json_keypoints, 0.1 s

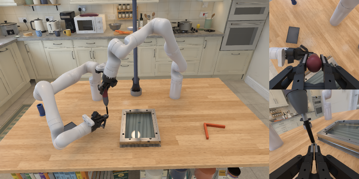R 398 -214 77, -78 60 -15, 62 74 -25, 2. L 380 -199 274, -24 -36 -90, -82 57 0, 34. Camera 1246 -21 798, -86 1 -52, 2 100 -2
{"right": {"points": [491.9, -286.7, 95.0, 391.4, -222.1, 79.4, 404.9, -206.1, 74.1]}, "left": {"points": [409.0, -156.4, 382.1, 357.5, -183.5, 273.7, 401.9, -214.6, 274.0]}}

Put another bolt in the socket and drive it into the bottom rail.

{"right": {"points": [492.1, -286.6, 97.7, 391.9, -221.7, 82.5, 404.3, -206.8, 77.3]}, "left": {"points": [408.9, -156.0, 383.2, 371.4, -193.1, 274.9, 388.2, -204.8, 275.0]}}
